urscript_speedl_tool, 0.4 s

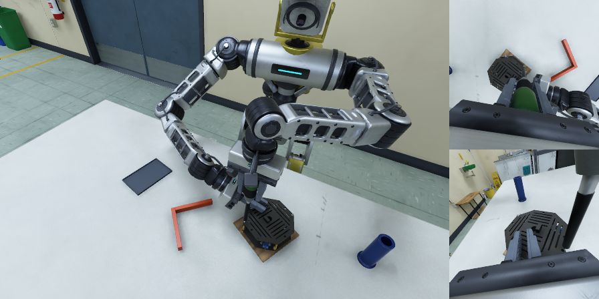R 129 579 389, 86 38 -35, -37 -1 -93, 13. L 78 451 341, -2 100 -2, -88 0 48, 36. Base. Camera 658, 3 68 73, 100 -4 0

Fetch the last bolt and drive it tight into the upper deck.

speedl(in_tool([0.000, 0.000, 0.000, 0.00, 0.00, 0.00]), a=5) # right
rq_move(226) # right
speedl(in_tool([-0.005, -0.003, 0.009, 0.00, 0.00, 0.00]), a=5) # left
rq_move(194) # left
set_base([0.000, 0.000, 0.000])
